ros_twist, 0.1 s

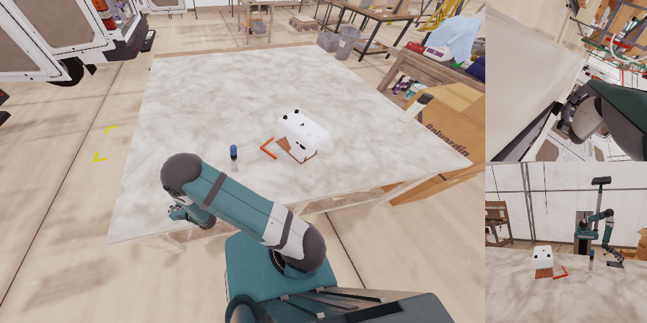R 376 431 32, 89 28 -36, -33 94 -9, 0, tips 19 41 106, 19 53 107, 7 45 63. Base. Camera 13 161 800, 59 -10 -80, -17 -99 0

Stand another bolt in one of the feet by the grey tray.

twist: {linear: {x: -0.003, y: -0.009, z: 0.039}, angular: {x: 0.02, y: 0.10, z: 0.04}}
gripper: {position: 0.000}
thumb: {thumb_x: 0.000, thumb_y: 0.000, thumb_z: 0.000}
index: {index_x: 0.000, index_y: 0.000, index_z: 0.000}
middle: {middle_x: 0.000, middle_y: 0.000, middle_z: 0.000}
cmd_vel: {linear: {x: 0.000, y: 0.000}, angular: {z: 0.00}}
